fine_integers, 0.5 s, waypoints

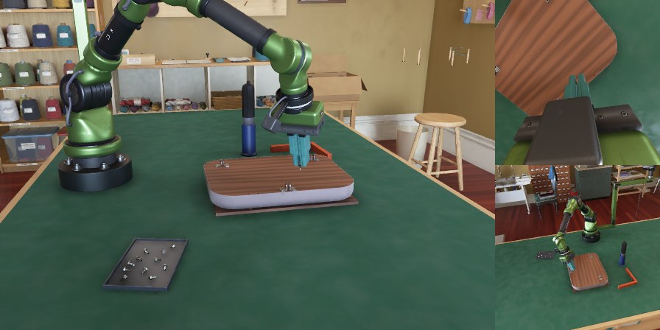R 445 -236 100, 19 27 -94, 83 -56 0, 5. Camera 200 -1078 375, 15 94 -32, 99 -16 -1
44538,-23607,9992,-26080,-13804,-4484,476

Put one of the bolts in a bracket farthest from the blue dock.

43289,-23805,8192,-28556,-13665,852,478
